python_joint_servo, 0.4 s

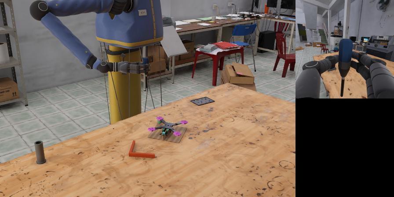R joints 52 94 -112 128 38 26 146, 507 -360 311, 66 75 0, 75 -66 0, 27, tips 0 -25 177, 15 25 177, -15 24 178. Torso joints 818. Base. Camera 1926 -1694 893, -67 64 -38, 69 72 0
arm.servo_j([0.915, 1.649, -1.955, 2.234, 0.663, 0.456, 2.552])
arm.gripper.move(0.027)
arm.move_thumb(0.000, -0.025, 0.177)
arm.move_index(0.015, 0.025, 0.177)
arm.move_middle(-0.015, 0.024, 0.178)
torso.move(0.818)
base.move(0.000, 0.000, 0.000)

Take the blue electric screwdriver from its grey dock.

arm.servo_j([0.943, 1.626, -1.898, 2.230, 0.550, 0.456, 2.557])
arm.gripper.move(0.013)
arm.move_thumb(0.000, -0.001, 0.167)
arm.move_index(0.015, 0.008, 0.171)
arm.move_middle(-0.015, 0.005, 0.171)
